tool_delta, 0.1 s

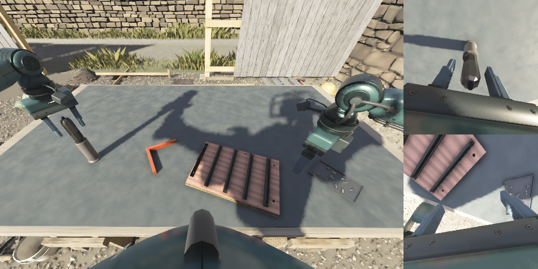R 307 351 272, 0 100 -1, 79 0 61, 110. L -446 332 392, 0 100 -1, -63 0 -78, 58. Base. Head 0 43. Camera 503, 0 68 73, 100 0 0

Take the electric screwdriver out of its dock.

R500500500500500500500 L500500514500500500500 B500500500 E499500
